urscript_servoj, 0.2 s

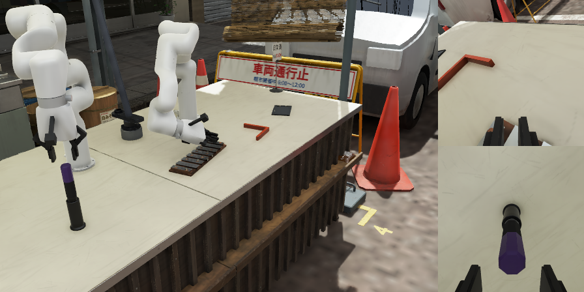R joints 19 -6 -51 116 -5 68 12, 435 -587 257, 0 0 -100, -68 -73 0, 54. L joints 54 35 6 112 -56 86 127, 429 86 70, 47 79 -40, 68 -61 -40, 13. Camera 1492 -1143 757, -58 70 -41, 78 63 -3
servoj([0.3287, -0.1077, -0.8973, 2.0294, -0.0860, 1.1817, 0.2160]) # right
rq_move(101) # right
servoj([0.9479, 0.6145, 0.0984, 1.9581, -0.9818, 1.5039, 2.2144]) # left
rq_move(217) # left

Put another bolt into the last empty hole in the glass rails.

servoj([0.8175, 0.5478, 0.1137, 2.0191, -0.8709, 1.4726, 1.8823]) # left
rq_move(203) # left
